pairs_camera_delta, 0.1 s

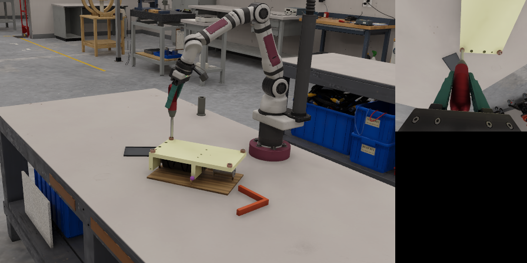R -100 -105 1735, -35 83 43, -42 28 -87, 33. Camera 699, 4 -95 -32

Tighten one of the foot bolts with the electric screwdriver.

position x=-1 y=-11 z=+2 rotation rx=+0.0 ry=+0.0 rz=+0.0 grip=-33
